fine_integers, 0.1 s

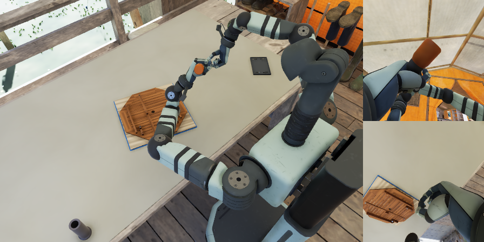R 579 -175 193, 34 85 -40, -37 -27 -89, 0, tips 14 33 91, 16 44 91, 6 37 58, -8 34 52. L 440 -54 343, -69 -70 18, -46 25 -85, 0, tips 29 -53 87, 17 -31 58, 5 -30 58, -8 -28 52. Base. Camera -74 531 994, 48 -39 -79, -66 -75 -4
57900,-17507,19303,-18859,6027,-844,0,1420,3251,9067,1588,4373,9148,563,3699,5822,-828,3446,5165,44036,-5402,34271,-2011,-15603,14941,0,2934,-5334,8672,1664,-3065,5831,474,-3021,5755,-785,-2798,5214,0,0,0

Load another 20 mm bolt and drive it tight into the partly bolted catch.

58134,-15423,20186,-18025,7021,-904,0,1511,3445,8969,1614,4297,9024,559,3667,5784,-829,3442,5102,44008,-5397,34320,-2020,-15652,14919,60,2839,-5537,8519,1794,-3863,4730,495,-3920,4751,-810,-3793,4508,0,-3,6
